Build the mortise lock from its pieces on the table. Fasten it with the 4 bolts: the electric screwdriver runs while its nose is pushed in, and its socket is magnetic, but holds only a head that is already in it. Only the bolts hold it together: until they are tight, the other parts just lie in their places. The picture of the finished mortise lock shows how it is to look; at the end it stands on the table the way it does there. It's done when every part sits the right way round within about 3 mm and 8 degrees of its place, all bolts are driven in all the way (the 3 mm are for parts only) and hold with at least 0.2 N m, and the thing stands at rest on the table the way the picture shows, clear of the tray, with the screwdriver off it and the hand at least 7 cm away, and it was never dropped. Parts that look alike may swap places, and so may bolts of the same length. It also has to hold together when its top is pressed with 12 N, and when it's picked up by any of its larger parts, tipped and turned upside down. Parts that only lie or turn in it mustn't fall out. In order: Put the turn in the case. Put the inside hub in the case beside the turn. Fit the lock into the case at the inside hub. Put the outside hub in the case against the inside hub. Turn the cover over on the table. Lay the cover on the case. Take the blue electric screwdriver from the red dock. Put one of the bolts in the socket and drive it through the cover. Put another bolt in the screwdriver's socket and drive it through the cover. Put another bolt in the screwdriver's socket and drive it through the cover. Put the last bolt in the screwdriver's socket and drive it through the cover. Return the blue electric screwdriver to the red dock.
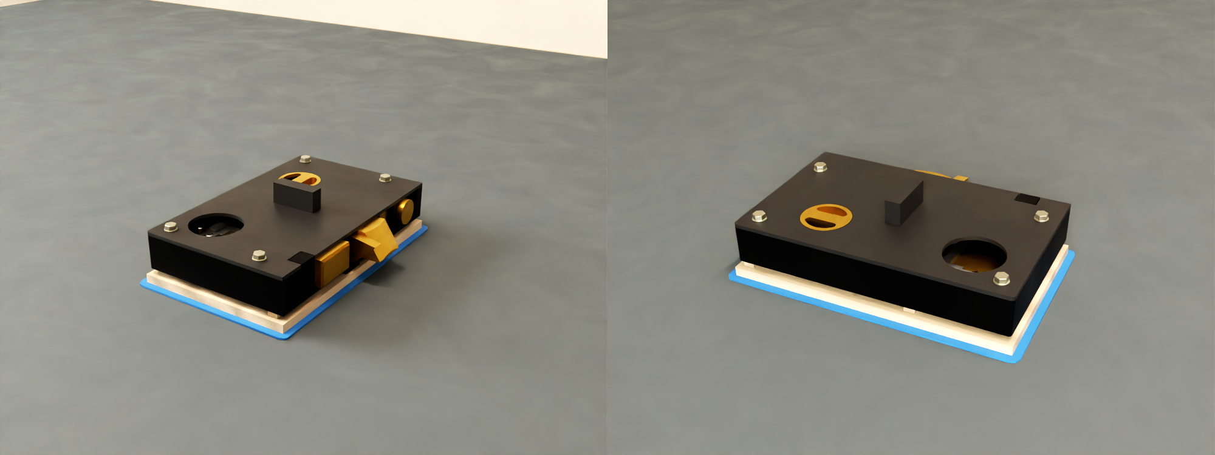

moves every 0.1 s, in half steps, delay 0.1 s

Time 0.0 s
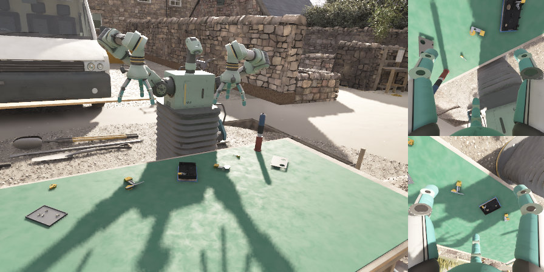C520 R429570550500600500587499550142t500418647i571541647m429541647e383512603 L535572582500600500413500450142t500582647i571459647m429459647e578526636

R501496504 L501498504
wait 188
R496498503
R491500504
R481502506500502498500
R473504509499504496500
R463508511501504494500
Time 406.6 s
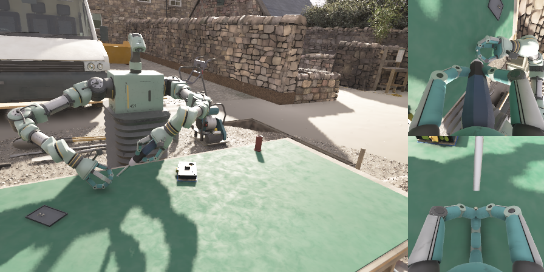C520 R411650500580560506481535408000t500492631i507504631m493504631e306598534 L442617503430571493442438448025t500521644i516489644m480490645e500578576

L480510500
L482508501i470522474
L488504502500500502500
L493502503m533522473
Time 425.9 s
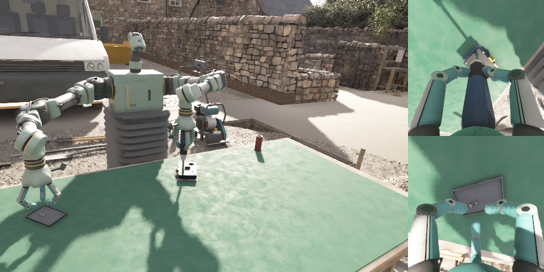C520 R365647453501600500541499409036t500474633i522513632m477513633e333585516 L484617531500600500402500518025t500521644i515488643m481490644e518550593

hold
hold
hold
hold
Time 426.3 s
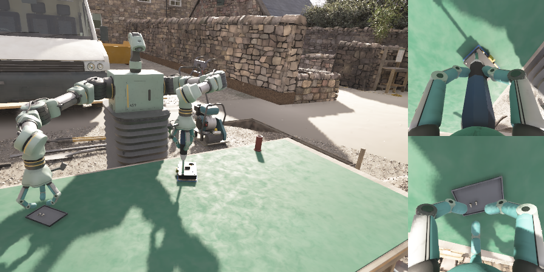C520 R365647453501600500541499409036t500474633i522513632m477513633e333585516 L484617531500600500402500518025t500521644i515488643m481490644e518551593

hold
hold
hold
hold
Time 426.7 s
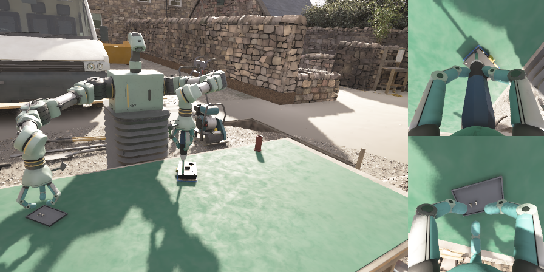C520 R365647453501600500541499409036t500474633i522513632m477513633e333584516 L484617531500600500402500518025t500521644i515488643m481490644e518551593

hold
hold
hold
hold
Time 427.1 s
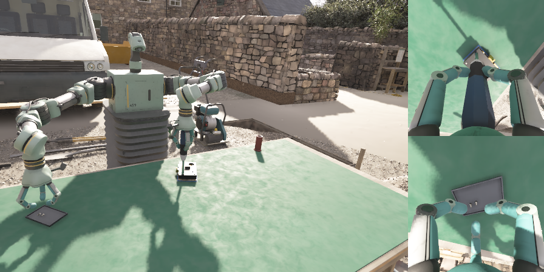C520 R365647453501600500541499409036t500474633i522513632m477513633e333584516 L484617531500600500402500518025t500521644i515488643m481490644e519551593

hold
hold
hold
L503526507
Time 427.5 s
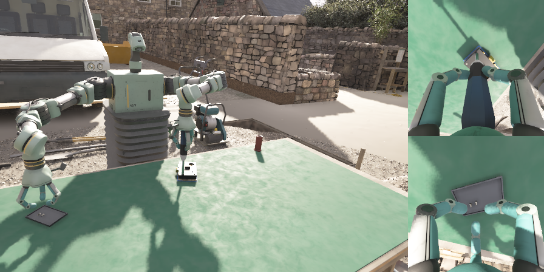C520 R365647453501600500541499409036t500474633i522513632m477513633e333584516 L484617531500600498402500518026t500521644i510485642m477494644e519551593

Li475523477
hold
Li473522476
hold
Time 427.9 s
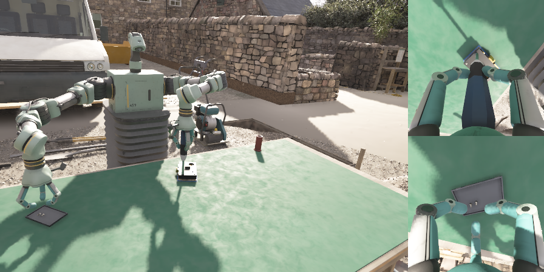C520 R365647453501600500541499409036t500474633i522513632m477513633e333584516 L484617531500600499402500518025t500521644i512487643m479491644e519551593

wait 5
L503528506t500486493i485512490m521510489
Lt500501500i499500500m501500500
Lt500501500i501500500m499499500
Lt500502500i502499500m498499500
Lt500503500i502499500m498499500
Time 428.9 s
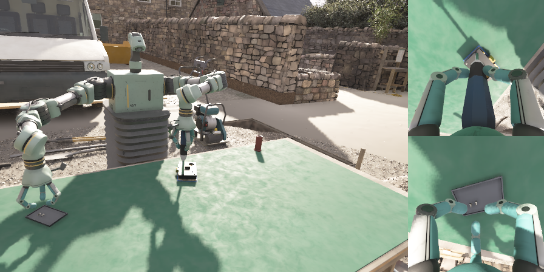C520 R365647453501600500541499409036t500474633i522513632m477513633e333584516 L484617531500600499402500518029t500523644i514486643m477490645e519551593

Lt500503500i503499500m498498500
Lt500503500m498499500
Lt500502501i506498501m498498501
Lt500503502i508499502m498497501
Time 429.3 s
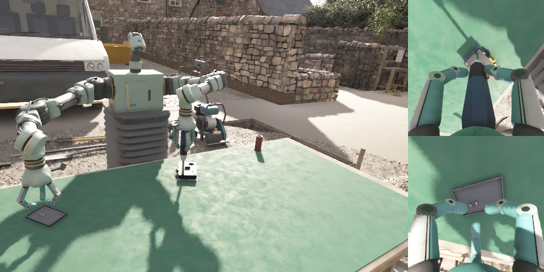C520 R365647453501600500541499409036t500474633i522513632m477513633e333584516 L484617531500600499402500518035t500527644i517484643m475489645e519551593

L503528507t500504502i509499502m498496501
L501528508504500499500t500502501i503503501m502498500
L501528508506500501500t500493498i491508497m511505497
L501528508t500484494i479514491m522512491
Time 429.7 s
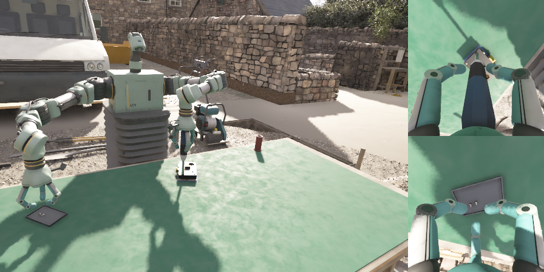C520 R365647453501600500541499409036t500474633i522513632m477513633e333584516 L484617531500600499402500518042t500530646i524485645m474486645e519551593

Lt500474488i469518481m531518481
Lt500473485i467519475m534519474
Lt500475486
Lm533519475
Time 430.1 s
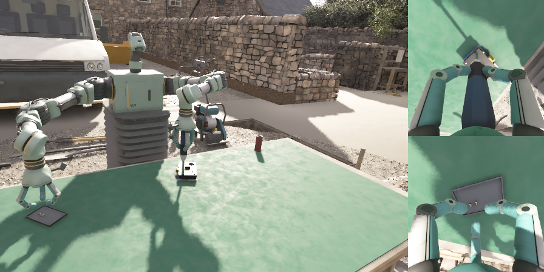C520 R365647453501600500541499409036t500474633i522513632m477513633e333584516 L484617531500600500402500518025t500521643i517491643m481489644e519551593

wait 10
L503524507
L503520507
L503512507
L501504508
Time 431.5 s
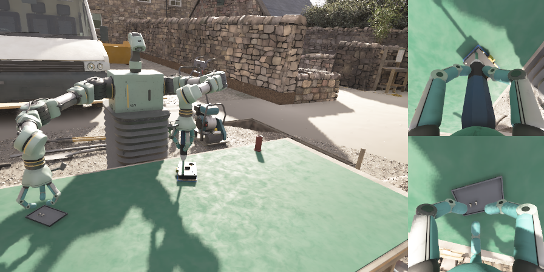C520 R365647453501600500541499409036t500474633i522513632m477513633e333584516 L484617532500600500402500518025t500522643i517491643m481489644e519551593

L501498506
L501494506
L501492506
L500490508
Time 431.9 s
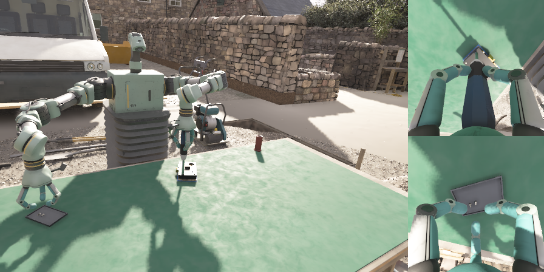C520 R365647453501600500541500409036t500474633i522513632m477513633e333584516 L484617531500600501402500518025t500522643i517491643m481489644e519550593

L499488506
L501486506
L501478506
L499470506
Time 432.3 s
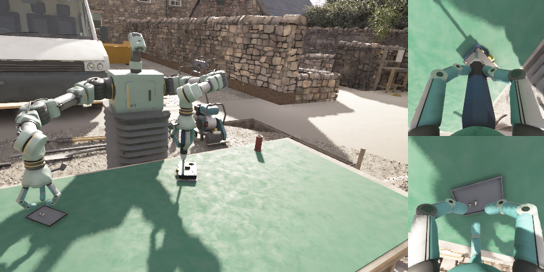C520 R365647453501600500541500409036t500474633i522513632m477513633e332584516 L484616532500600501402500518025t500522644i518492644m482489644e519549593

L499460506
L498460502
L500462500502500500500
L500468500
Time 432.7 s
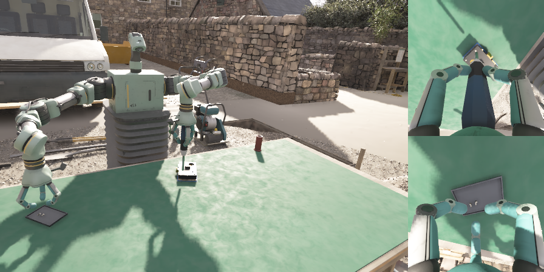C520 R365647453501600500541499409036t500474633i522513632m477513633e332584516 L484610532500600501402499519025t500522644i517492643m481489644e517545594

L501480504
hold
Li467516475
hold
